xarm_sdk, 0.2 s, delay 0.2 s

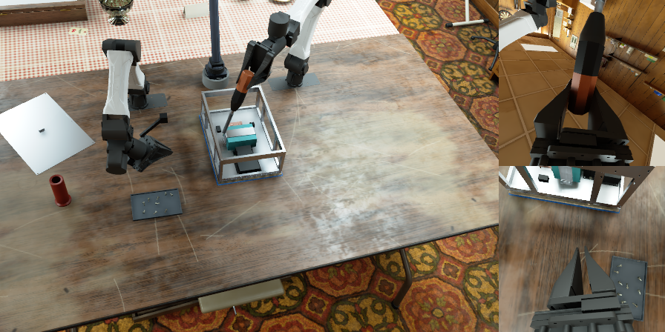R 380 -251 852, -3 65 -76, 95 26 18, 11. L 353 -17 1067, 68 -74 3, 73 67 -11, 34. Camera 1401 -410 2071, -58 25 -78, 29 95 9
right.set_servo_cartesian([380.4, -250.8, 852.4, 166.7, -39.0, 113.6])
right.set_gripper_position(120)
left.set_servo_cartesian([352.8, -17.0, 1067.2, -74.8, 83.3, -122.3])
left.set_gripper_position(383)

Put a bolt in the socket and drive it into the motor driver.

right.set_servo_cartesian([410.2, -267.5, 833.1, 167.9, -26.3, 122.5])
right.set_gripper_position(165)
left.set_servo_cartesian([368.1, 28.7, 1035.2, -182.1, 80.7, -231.1])
left.set_gripper_position(270)
